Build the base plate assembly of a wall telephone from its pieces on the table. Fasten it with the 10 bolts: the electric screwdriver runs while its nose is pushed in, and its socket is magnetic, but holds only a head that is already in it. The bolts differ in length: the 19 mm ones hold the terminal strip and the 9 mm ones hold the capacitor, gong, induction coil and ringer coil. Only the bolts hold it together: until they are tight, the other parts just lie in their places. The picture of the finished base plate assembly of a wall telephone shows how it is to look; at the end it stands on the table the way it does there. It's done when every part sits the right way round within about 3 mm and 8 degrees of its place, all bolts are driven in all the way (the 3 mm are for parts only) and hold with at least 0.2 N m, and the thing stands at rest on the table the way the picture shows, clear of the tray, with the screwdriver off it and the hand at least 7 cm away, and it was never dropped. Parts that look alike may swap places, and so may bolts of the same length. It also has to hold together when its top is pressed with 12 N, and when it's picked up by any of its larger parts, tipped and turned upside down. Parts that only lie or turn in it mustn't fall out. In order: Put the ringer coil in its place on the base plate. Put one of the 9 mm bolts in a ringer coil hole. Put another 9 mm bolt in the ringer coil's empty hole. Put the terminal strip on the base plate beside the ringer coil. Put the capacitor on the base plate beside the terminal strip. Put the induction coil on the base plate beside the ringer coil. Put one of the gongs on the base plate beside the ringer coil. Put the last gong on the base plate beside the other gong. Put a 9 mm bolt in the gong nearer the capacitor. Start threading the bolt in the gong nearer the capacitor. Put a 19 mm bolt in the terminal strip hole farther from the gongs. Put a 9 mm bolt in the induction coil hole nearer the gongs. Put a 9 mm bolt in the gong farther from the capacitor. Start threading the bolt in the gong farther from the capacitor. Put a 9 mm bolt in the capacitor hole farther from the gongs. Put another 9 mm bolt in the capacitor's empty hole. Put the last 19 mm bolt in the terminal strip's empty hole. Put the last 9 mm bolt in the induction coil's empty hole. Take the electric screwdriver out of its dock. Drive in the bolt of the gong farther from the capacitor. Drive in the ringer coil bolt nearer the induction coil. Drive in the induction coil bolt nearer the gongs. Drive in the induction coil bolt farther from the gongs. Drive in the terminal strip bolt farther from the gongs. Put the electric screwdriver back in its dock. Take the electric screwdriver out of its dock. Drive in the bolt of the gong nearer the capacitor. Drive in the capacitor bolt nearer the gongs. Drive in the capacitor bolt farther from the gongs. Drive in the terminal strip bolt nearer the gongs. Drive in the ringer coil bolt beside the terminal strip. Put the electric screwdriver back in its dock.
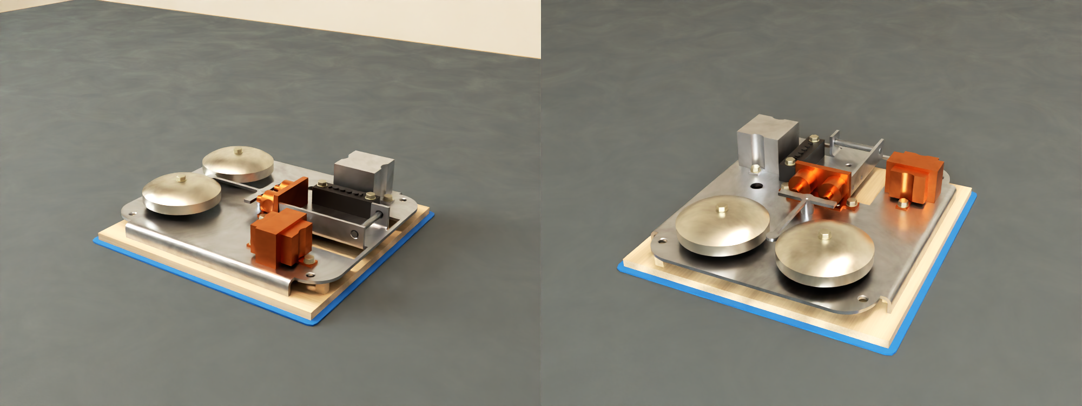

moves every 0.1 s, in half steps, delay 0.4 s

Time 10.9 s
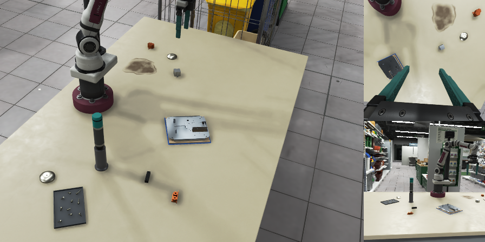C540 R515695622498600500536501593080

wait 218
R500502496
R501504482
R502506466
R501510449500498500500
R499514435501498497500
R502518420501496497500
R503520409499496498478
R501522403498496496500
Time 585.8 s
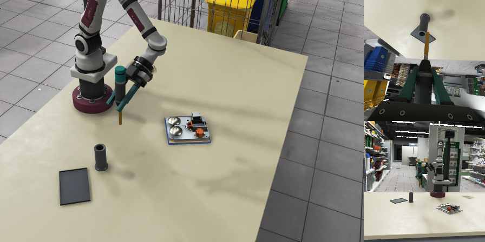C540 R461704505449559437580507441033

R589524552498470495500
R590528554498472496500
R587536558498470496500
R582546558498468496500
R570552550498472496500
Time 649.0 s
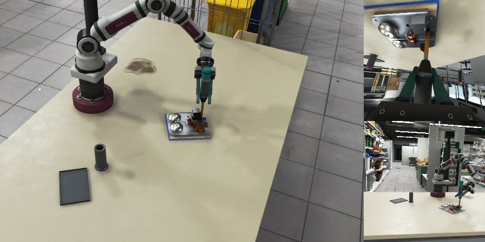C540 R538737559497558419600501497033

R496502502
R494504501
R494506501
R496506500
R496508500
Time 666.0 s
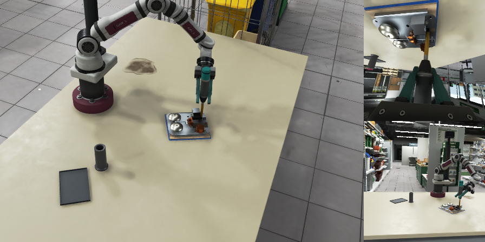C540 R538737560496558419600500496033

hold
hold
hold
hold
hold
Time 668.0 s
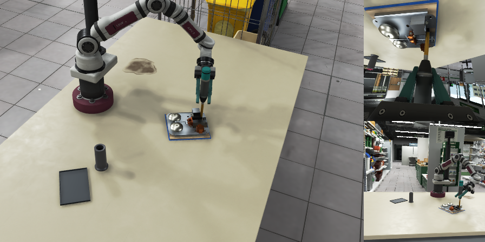C540 R538737560496558419600500496033

hold
hold
hold
hold
hold
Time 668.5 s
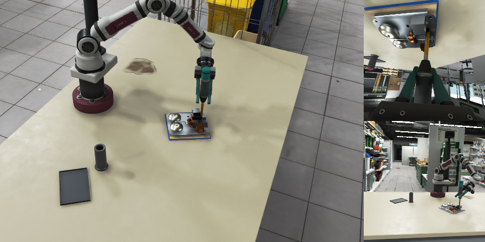C540 R538737560496558419600500495033

hold
hold
hold
hold
hold
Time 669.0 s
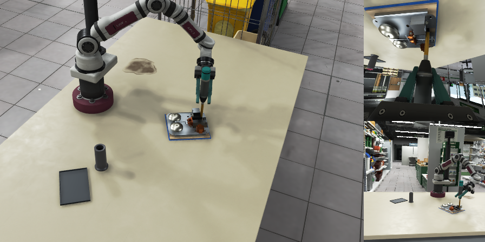C540 R538737560496558419600500496033

hold
hold
hold
hold
hold
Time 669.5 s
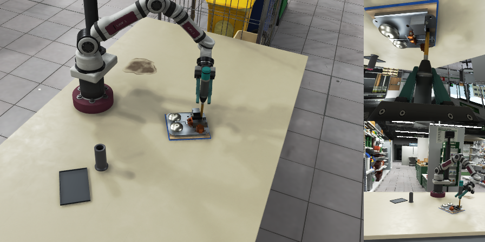C540 R538737560496558419600500495033

hold
hold
hold
hold
hold
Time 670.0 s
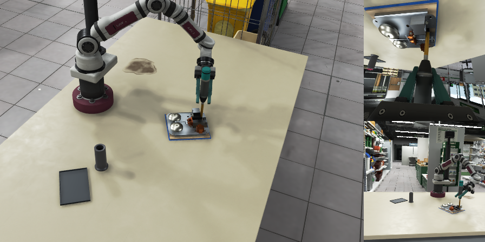C540 R538737560496558419600500496033

hold
hold
hold
hold
hold
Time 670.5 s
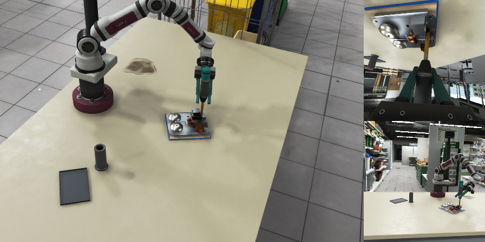C540 R538737560496558419600500495033

hold
hold
hold
hold
hold
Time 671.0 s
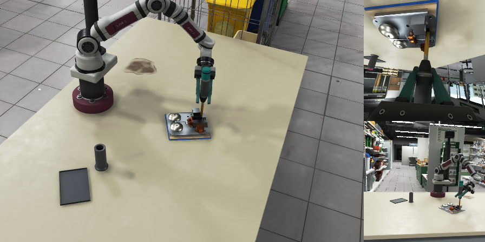C540 R538737560496558419600500495033

hold
hold
hold
hold
hold
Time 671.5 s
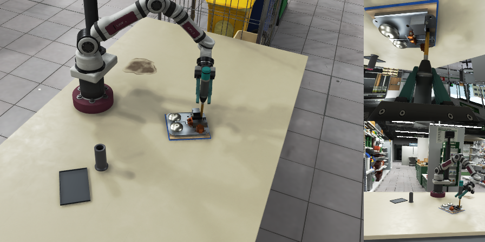C540 R538737560496558419600500495033

hold
hold
hold
hold
hold
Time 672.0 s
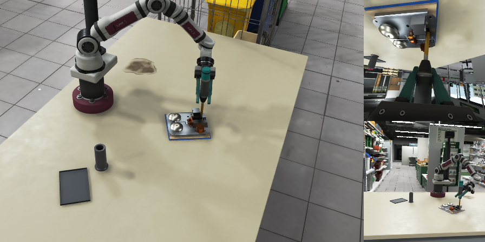C540 R538737560496558419600500495033

hold
hold
hold
hold
hold
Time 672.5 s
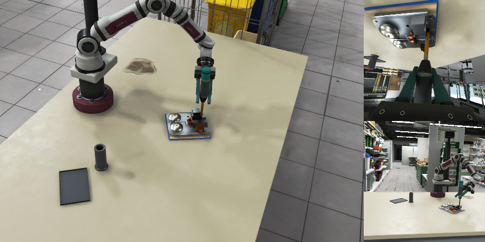C540 R538737560496558419600500495033

hold
hold
hold
hold
hold
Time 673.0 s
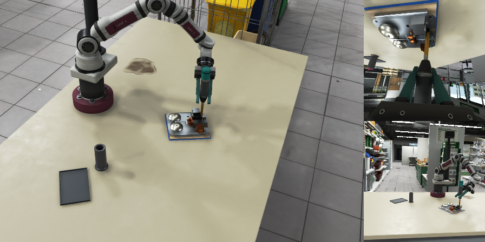C540 R538737560496558419600500495033

hold
hold
hold
hold
hold
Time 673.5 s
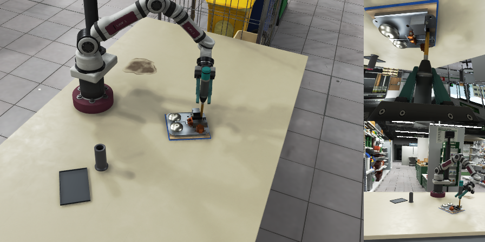C540 R538737560496558419600500495033

hold
hold
hold
hold
hold
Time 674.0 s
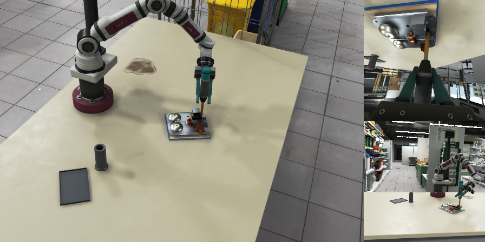C540 R538737560496558419600500495033

hold
hold
hold
hold
hold
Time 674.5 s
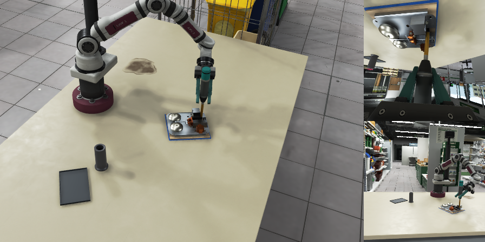C540 R538737560496558418600500495033

hold
hold
hold
hold
hold
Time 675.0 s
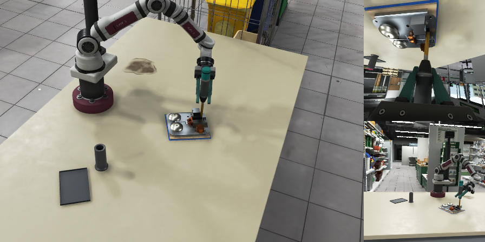C540 R538737560496558418600500495033

hold
hold
hold
hold
hold
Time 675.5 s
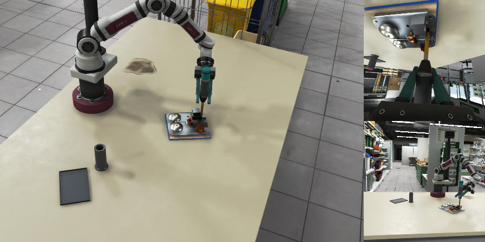C540 R538737560496558419600500495033

hold
hold
hold
hold
hold
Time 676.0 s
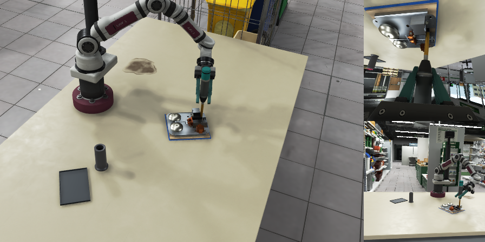C540 R538737560496558419600500495033

hold
hold
hold
hold
hold
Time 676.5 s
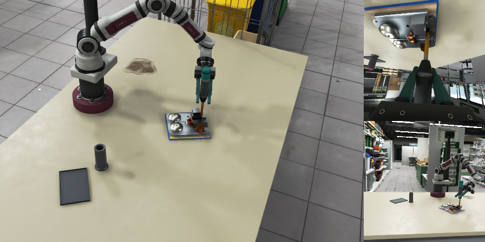C540 R538737560496558419600500495033

hold
hold
hold
hold
hold
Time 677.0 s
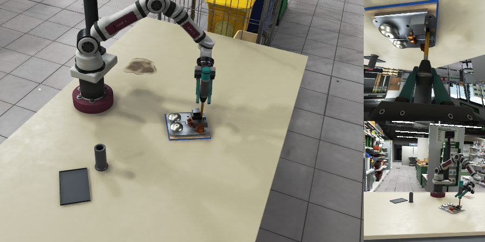C540 R538737560496558419600500495033

hold
hold
hold
hold
hold
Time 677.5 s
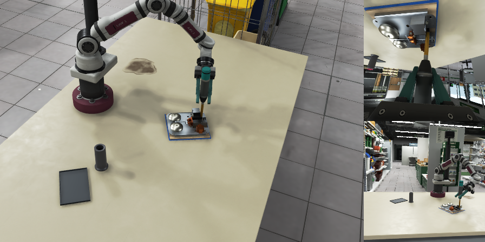C540 R538737560496558419600500495033

hold
R501498502
R503498501
R504498500
R504498500
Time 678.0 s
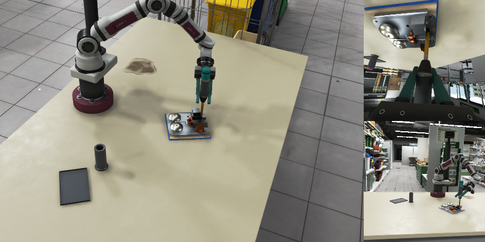C540 R538737560496558419600500495033

hold
hold
hold
R503496501
hold
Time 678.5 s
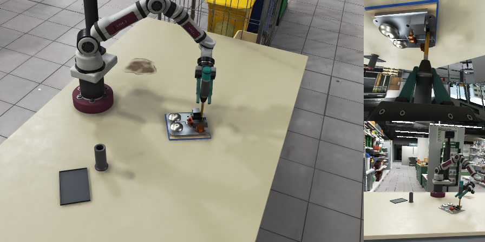C540 R538737560495558419600502495033

R503494501
R503492501
hold
R503490501
hold
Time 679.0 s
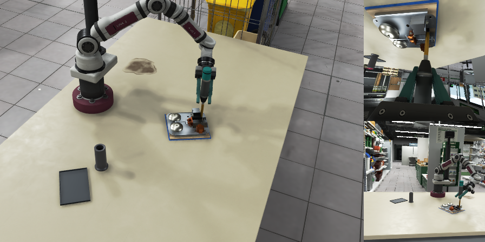C540 R538737560495558419600502496033

hold
R501494502
hold
hold
hold
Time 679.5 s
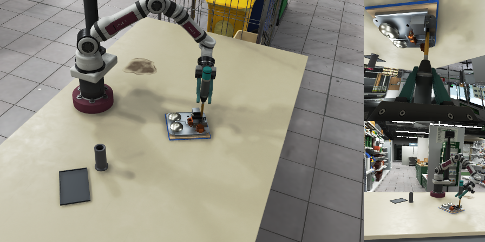C540 R538736559496558419600501495033

hold
hold
hold
hold
hold
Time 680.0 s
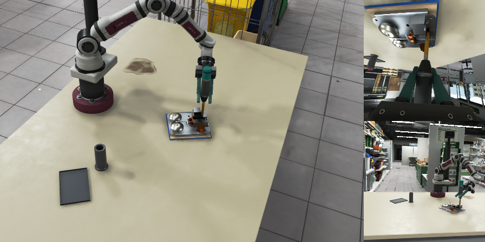C540 R539736559496558419600500496033

hold
hold
hold
hold
hold
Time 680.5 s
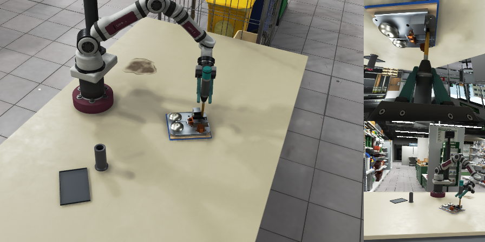C540 R538736559496558419600500496033

hold
hold
hold
hold
hold
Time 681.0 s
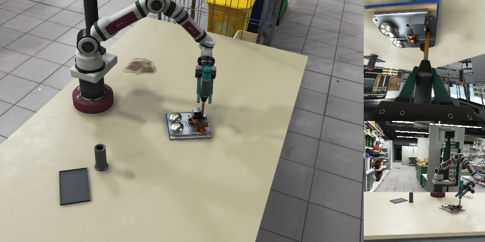C540 R538736559496558419600500496033

hold
hold
hold
hold
hold
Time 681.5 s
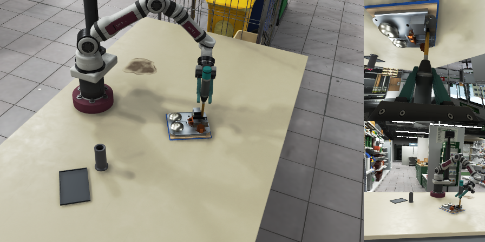C540 R539736559496558419600500495033

hold
hold
hold
hold
hold
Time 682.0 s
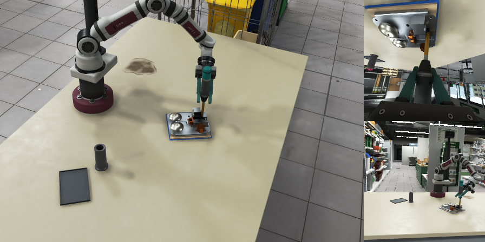C540 R538736559496558419600500495033

hold
hold
hold
hold
hold
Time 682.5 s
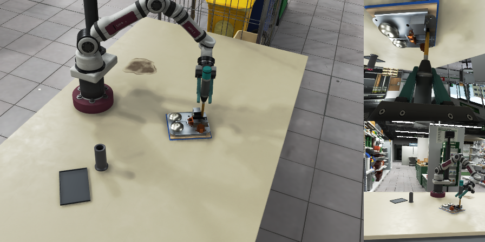C540 R538736559496558419600500496033

hold
hold
hold
hold
hold
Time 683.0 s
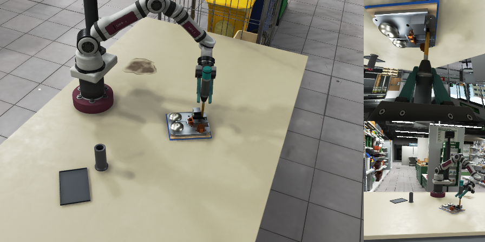C540 R538736559496558419600500496033

hold
hold
hold
hold
hold
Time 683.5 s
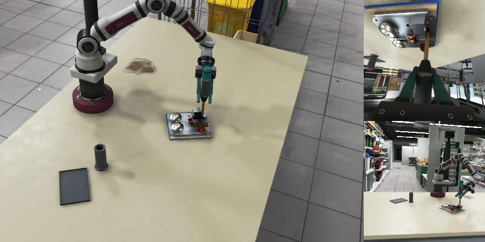C540 R538736559496558419600500496033

hold
hold
hold
hold
hold
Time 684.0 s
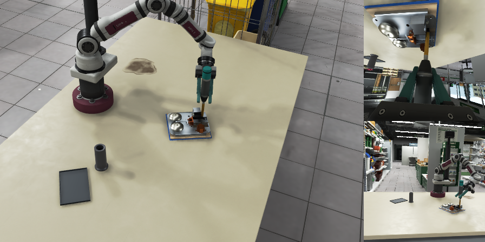C540 R538736559496558419600500496033

hold
hold
hold
hold
hold
